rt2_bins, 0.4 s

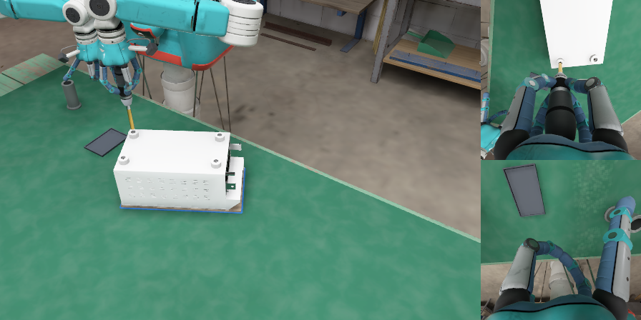R 321 -57 157, 0 0 -100, -82 -57 0, 0, tips 0 -5 111, 91 0 113, 0 5 110, -94 0 111. L 467 198 282, 0 2 -100, 42 91 2, 22, tips 0 17 122, 18 0 122, 0 -18 122, -17 0 122. Base. Camera 1129 886 848, -66 -36 -66, -48 87 0

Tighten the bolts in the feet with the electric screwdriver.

0 128 128 128 128 128 128 255 128 128 128 128 128 128 128 128 128 128 128 128 128 128 119 128 128 128 241 128 128 128 128 128 128 129 128 128 128 128 128 128 128 128
